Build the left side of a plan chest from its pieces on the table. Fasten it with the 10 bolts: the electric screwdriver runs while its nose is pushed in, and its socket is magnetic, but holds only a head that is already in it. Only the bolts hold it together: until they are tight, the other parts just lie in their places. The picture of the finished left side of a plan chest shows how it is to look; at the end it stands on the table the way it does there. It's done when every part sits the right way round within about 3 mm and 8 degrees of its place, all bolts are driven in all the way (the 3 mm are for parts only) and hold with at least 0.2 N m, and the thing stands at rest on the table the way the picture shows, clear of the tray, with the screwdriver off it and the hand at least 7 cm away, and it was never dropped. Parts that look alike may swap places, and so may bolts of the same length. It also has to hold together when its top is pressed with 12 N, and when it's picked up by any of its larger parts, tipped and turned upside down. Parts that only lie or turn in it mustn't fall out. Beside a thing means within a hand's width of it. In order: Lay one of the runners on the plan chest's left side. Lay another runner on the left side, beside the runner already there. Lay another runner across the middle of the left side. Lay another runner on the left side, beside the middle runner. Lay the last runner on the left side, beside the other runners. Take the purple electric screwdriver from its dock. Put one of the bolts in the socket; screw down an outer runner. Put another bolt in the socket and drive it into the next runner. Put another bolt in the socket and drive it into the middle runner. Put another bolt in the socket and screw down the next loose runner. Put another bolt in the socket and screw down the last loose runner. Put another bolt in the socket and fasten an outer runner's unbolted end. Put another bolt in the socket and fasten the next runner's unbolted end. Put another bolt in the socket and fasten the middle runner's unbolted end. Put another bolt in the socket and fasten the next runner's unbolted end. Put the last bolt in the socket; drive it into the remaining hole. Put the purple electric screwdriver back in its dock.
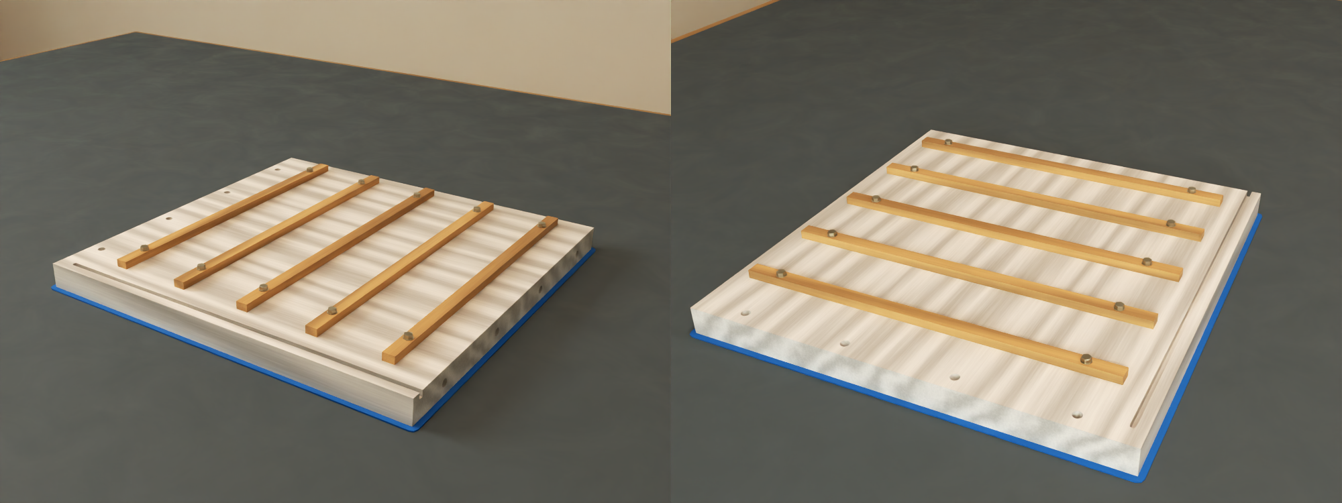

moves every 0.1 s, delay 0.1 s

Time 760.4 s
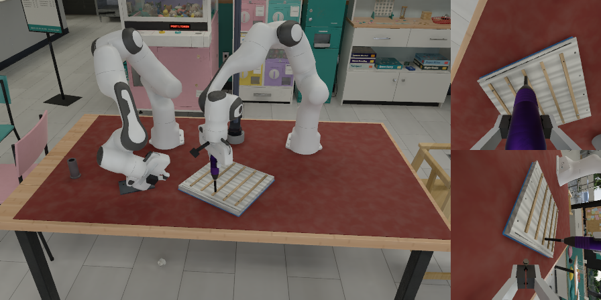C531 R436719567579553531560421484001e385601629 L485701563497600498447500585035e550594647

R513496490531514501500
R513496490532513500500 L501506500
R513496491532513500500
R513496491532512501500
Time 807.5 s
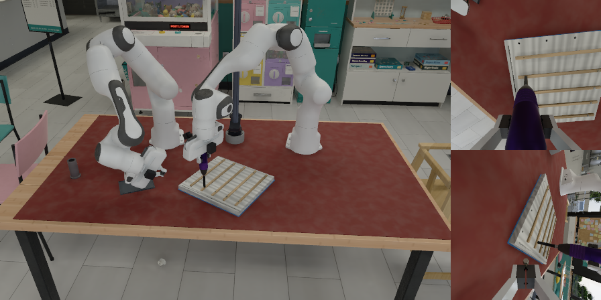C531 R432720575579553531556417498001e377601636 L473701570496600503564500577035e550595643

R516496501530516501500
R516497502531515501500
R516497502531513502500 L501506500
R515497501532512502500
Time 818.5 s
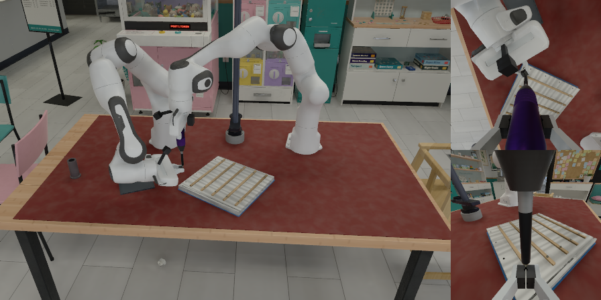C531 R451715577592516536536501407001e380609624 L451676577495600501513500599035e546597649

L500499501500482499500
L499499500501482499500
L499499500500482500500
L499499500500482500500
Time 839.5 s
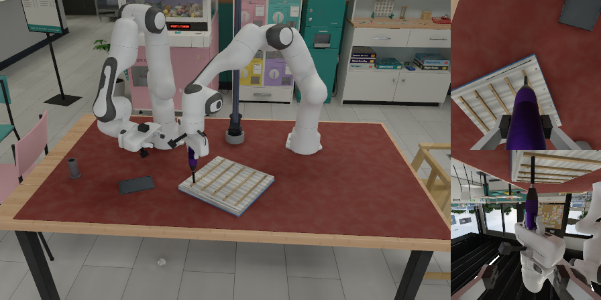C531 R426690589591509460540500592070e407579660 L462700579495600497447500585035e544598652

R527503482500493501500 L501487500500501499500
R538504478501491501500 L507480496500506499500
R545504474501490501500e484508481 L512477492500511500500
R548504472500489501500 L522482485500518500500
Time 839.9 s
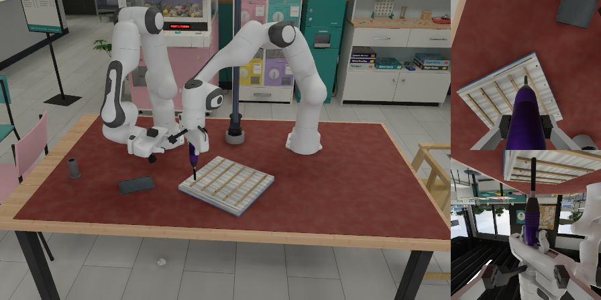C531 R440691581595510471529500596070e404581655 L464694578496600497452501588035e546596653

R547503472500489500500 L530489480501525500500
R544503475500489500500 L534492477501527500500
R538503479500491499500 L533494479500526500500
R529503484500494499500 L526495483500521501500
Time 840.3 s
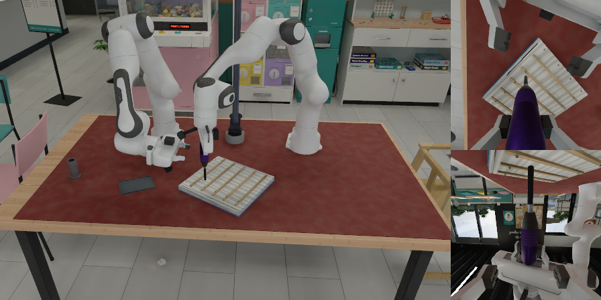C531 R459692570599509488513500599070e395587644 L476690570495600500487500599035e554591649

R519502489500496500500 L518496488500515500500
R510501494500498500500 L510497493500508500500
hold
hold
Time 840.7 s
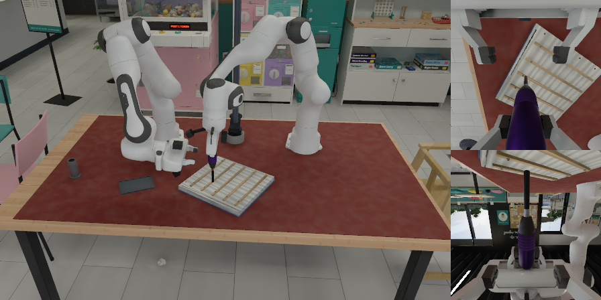C531 R466693566599508493507499600070e392592637 L483689565494600500507500600035e558589646

hold
L500499500
R500500500
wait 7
R502500500
R509501500
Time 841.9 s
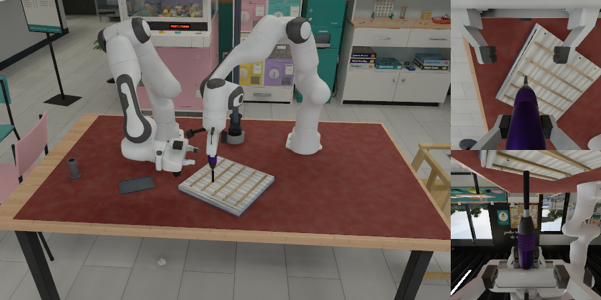C531 R466693566599509493507499600070e392592637 L483689565494600500507500600035e558589646

R517502499
R526503499
R531503498
R532503499
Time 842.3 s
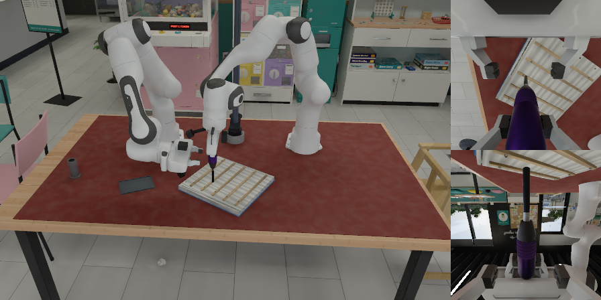C531 R473694566599508493507499600070e393594634 L483689565494600500507500600035e558589646

R526503499
R518503499
R510501499
R504500499
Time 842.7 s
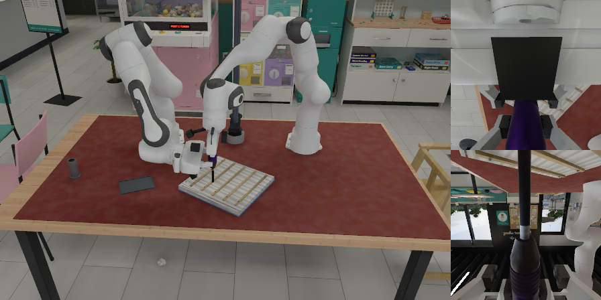C531 R484695565599508493507499600070e395596630 L483689565494600500507500600035e558589646

hold
R500500500
R500500500500500500460
R500500500500500500460
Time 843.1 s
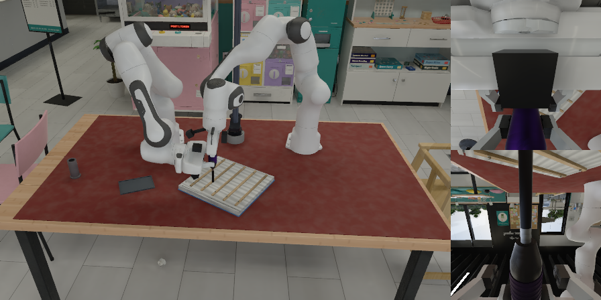C531 R485695565599509493507499600070e395596629 L483689565494600500507500600035e558589646

R500500500500500500460
R500500500500500500460
R500500500500500500460
hold
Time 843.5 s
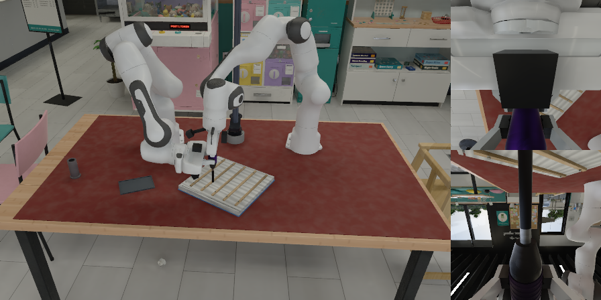C531 R485695565599509493507499600035e395596629 L483689565494600500507500600035e558589646

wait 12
L500499500500500500535
L500500500
hold
hold
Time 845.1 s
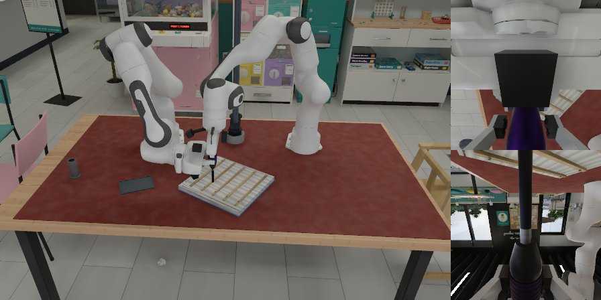C531 R485696565599509493507499600035e395597629 L483689565494600500507500600054e558589646

hold
L500498500
L500493500
L500486500
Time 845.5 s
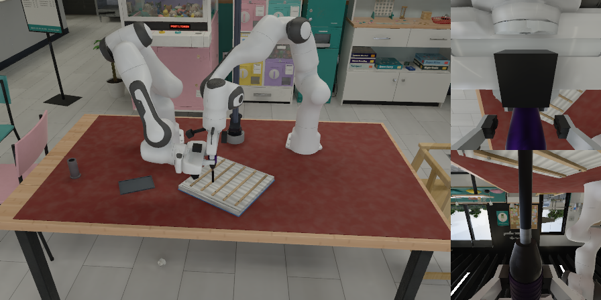C531 R485696565599509493507499600035e395597629 L483689565495600500507500600070e558589646

L500480500
L500474500
L500470500
R496499500 L505471499
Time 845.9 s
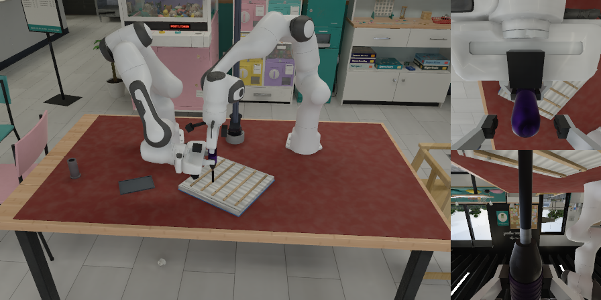C531 R485696565599508493507499600035e395597629 L483681565494600500507500600070e562587647

R490498500500501501500e497496507 L513476499
R479497500500503502500 L525483498
R468497501500504502500 L536490497
R457497501500505502500 L546495496
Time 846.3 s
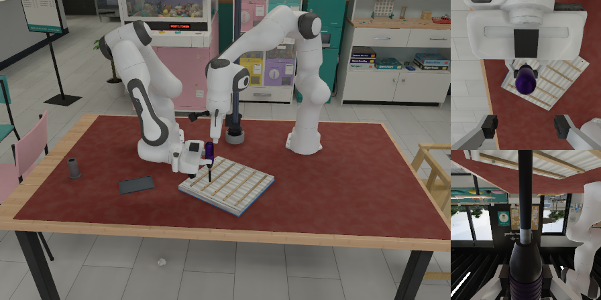C531 R481695565599510491509499600035e395595632 L489670565494600500507500600070e570583648

R450495501501505502500 L552497497
R447493501501506502500 L550498498
R446493502501506502500 L543500498
R445494503500506502500 L533501498
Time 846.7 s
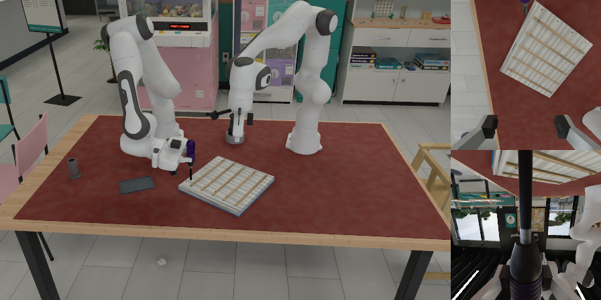C531 R460693566598514483518499598035e396588642 L510669563494600500507500600070e586579650

R444494504500506501500 L524500498
R444494505500506501500 L513499499e511500499
R444494506500506501500 L505499499
R444494508500507501500
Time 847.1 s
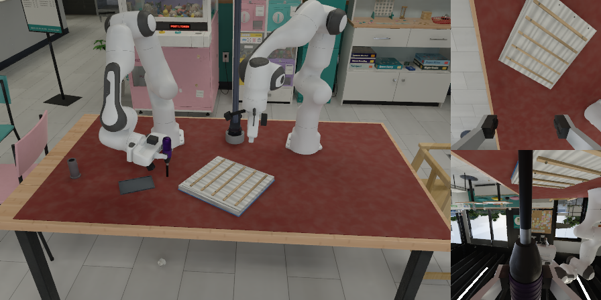C531 R437691567595516474527499596035e397584650 L520669563494600500507500600070e594578651

R444494509500507500500
R445494509500507500500
R446495510500506500500 L500500500
R446495511500506500500
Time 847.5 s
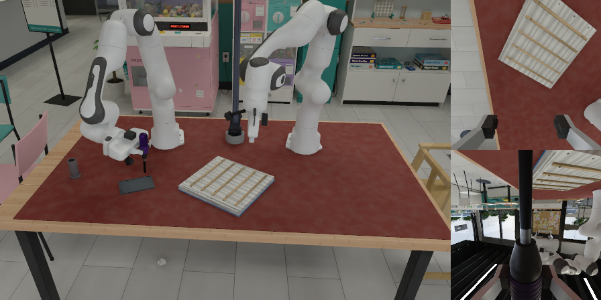C531 R413688571592517464537500593035e395583655 L521669562494600500507500600070e594578651

R445495512500507500500
R445495513500507500500e483503511
R446495513499507499500
R447495513499507499500
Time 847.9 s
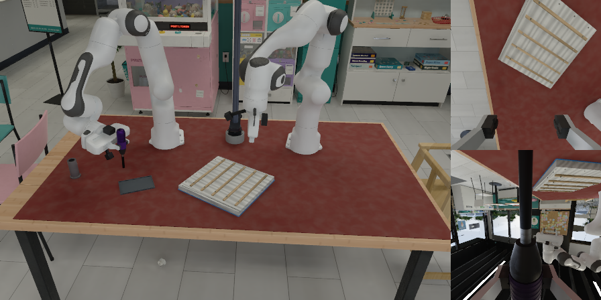C531 R390686576587518455546500589035e390584660 L521669563494600500507500600070e594578651

R448495513499506499500
R449495515499507499500
R449494517499507498500
R448494519499507498500
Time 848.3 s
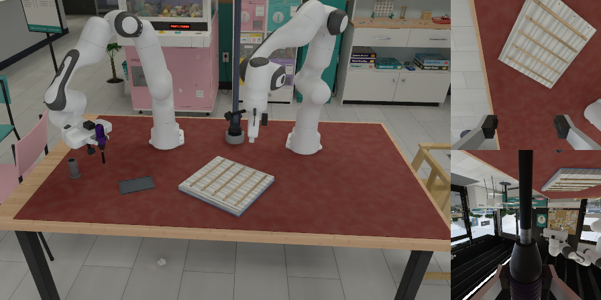C531 R367684582583516446555500584035e383586664 L521669563494600500507500600070e594578651

R448494520499507498500
R449494521498507498500
R450493520498506498500
R454496519498506498500
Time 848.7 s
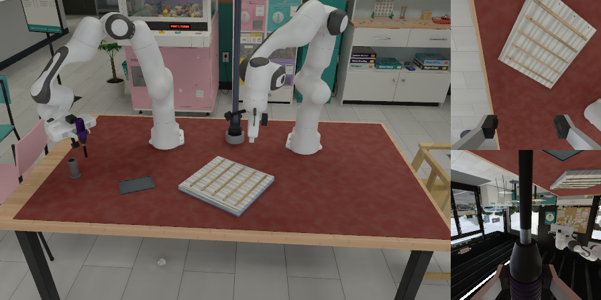C531 R345682591577513438563500578035e375589668 L521669562494600500507500600070e594578651

R460501517498505498500e480513512
R471506513499504498500
R481510508499503498500
R490510503
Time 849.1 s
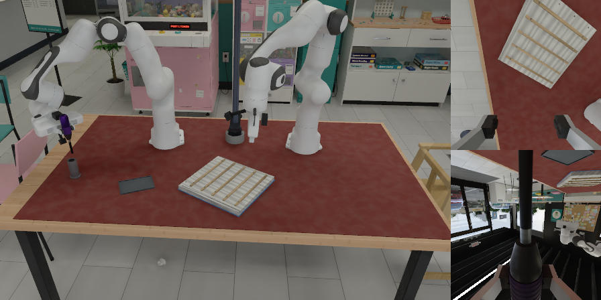C531 R328682598573509432568500573035e367595672 L521669563494600500507500600070e594578651

R496510501 L500500500
R500505499
hold
hold
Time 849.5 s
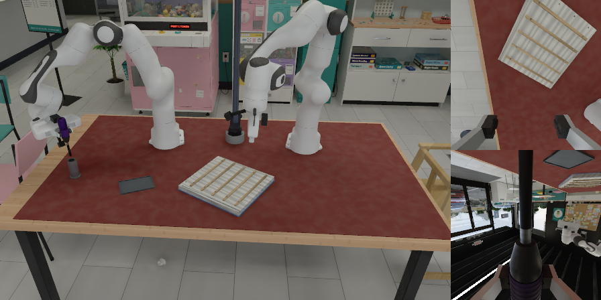C531 R325686599572508431569499572035e363598673 L520669563494600500507500600070e594578651

hold
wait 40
R500502500
R500508500
R500515500
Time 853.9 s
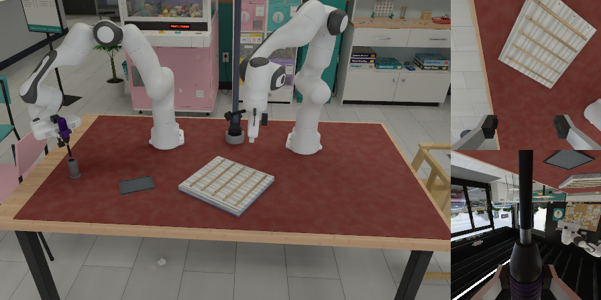C531 R325687599572508431569500572035e363598673 L521669563494600500507500600070e594578651

R501522499
R501527499
R501530499
R500530500
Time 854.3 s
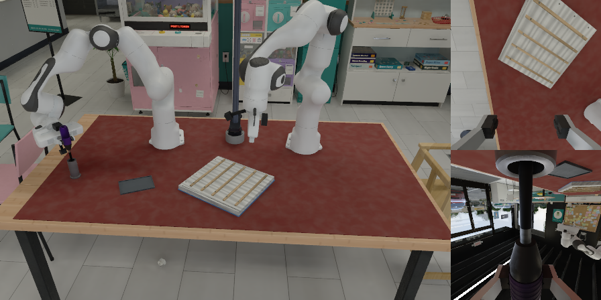C531 R326697599572508431569500572035e359602672 L521669563494600500507500600070e594578651

R500528500
R500524501
R500517500
R500511499
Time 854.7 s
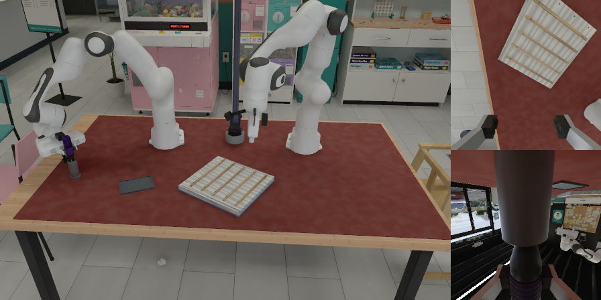C531 R326708599572508431569500572035e353609671 L521669563494600500507500600070e594578651

R500506499
R500504500
R500502500
R500501500
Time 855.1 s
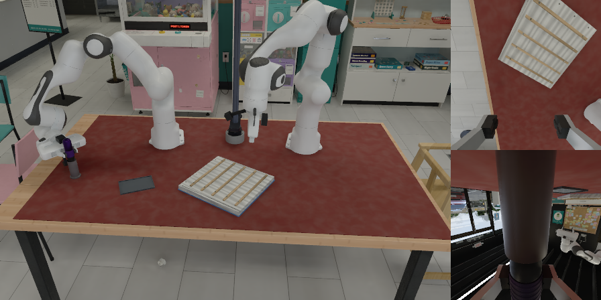C531 R325711599572508431569499572035e351611671 L521669563494600500507500600070e594578651

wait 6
R500500499500500500535
hold
hold
hold
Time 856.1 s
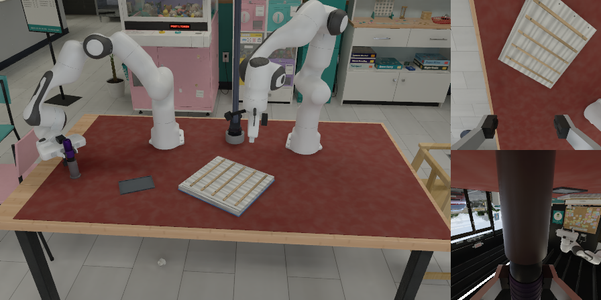C531 R325711599572508431569499572042e351612671 L521669563494600500507500600070e594578651

R500501501
hold
hold
R500497500
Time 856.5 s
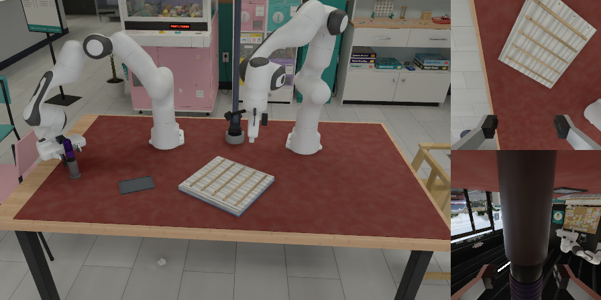C531 R325711599572508431569499572070e351612671 L521669563494600500507500600070e594578651

R500492500
R500483500
R500476500
R500467500
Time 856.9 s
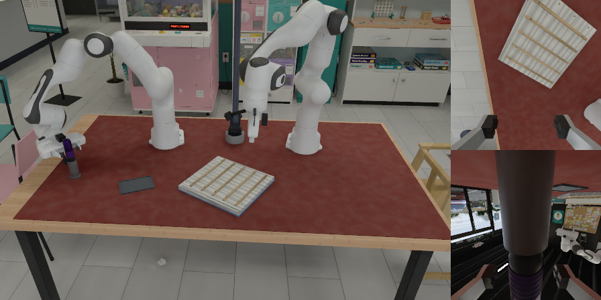C531 R326708599572508431569499572070e352609671 L521669562494600500507500600070e594578651

R500460499
R500459499
R500465501
R500474501
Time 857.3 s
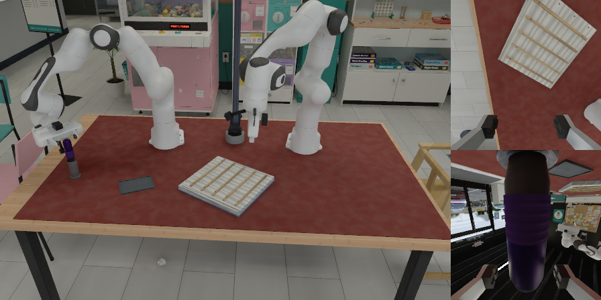C531 R326692599572509431569499572070e360600672 L521669562494600500507500600070e594578651

R500482500
R500491500
hold
R500500500
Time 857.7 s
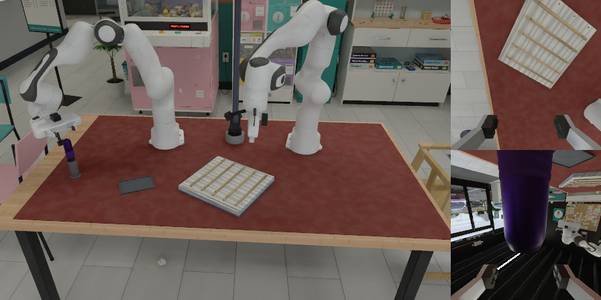C531 R326684599572509431569499572070e365596672 L521669562494600500507500600070e594578651

hold
hold
hold
hold
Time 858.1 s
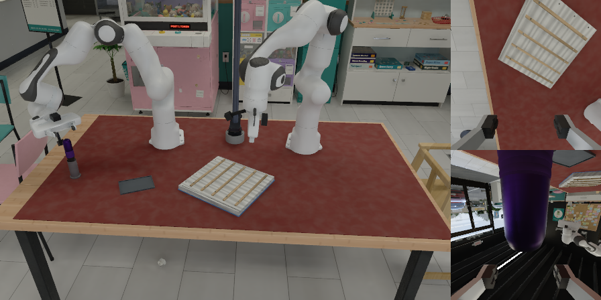C531 R326684599572508431569499572070e365596672 L521669562494600500507500600070e594578651

hold
hold
hold
hold
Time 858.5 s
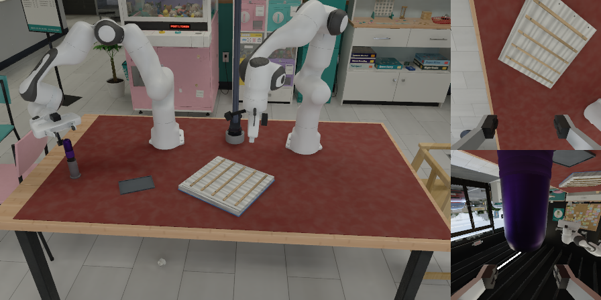C531 R326684599572508431569499572070e365596672 L521669563494600500507500600070e594578651

done
